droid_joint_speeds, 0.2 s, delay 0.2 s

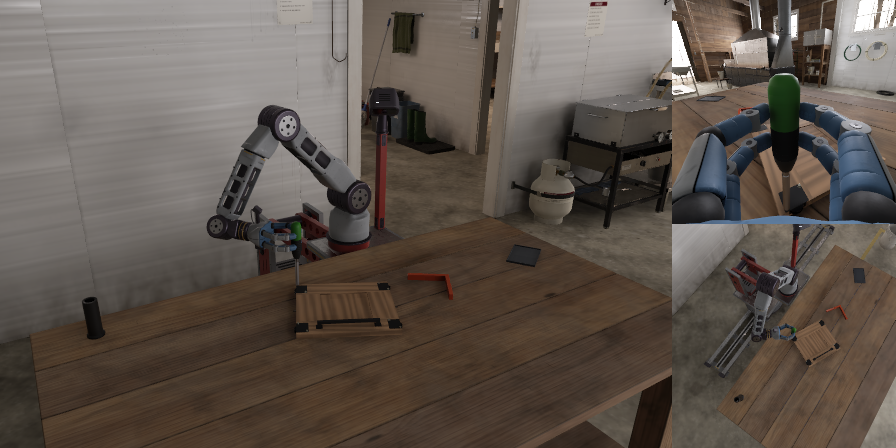R joints 81 38 110 63 105 -63, 592 -357 178, 77 64 -1, 64 -77 0, 24, tips 18 -19 146, 18 20 145, -18 20 145, -18 -20 145. Torso joints 250. Base. Camera 2023 -1037 881, -80 46 -38, 50 87 0

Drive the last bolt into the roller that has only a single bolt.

[0.00, 0.01, 0.02, -0.01, -0.01, -0.02, 0.93, 0.000, 0.000, 0.000, 0.000, 0.000, 0.000, 0.000, 0.000, 0.000, 0.000, 0.000, 0.000, 0.000, 0.000, 0.000, 0.00]
